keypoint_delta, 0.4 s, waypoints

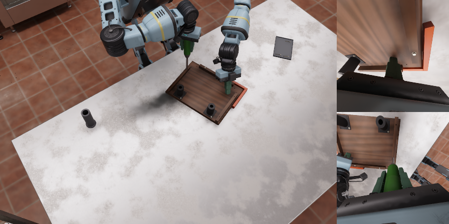R 95 1011 895, 6 100 -2, -95 6 31, 33. L 299 1169 761, 10 88 -46, 93 8 35, 0. Base. Camera 1961, 1 88 48, 100 -1 0

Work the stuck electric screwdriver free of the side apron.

R502500497489501505508499499 L501527497496502504496502504 B500500500
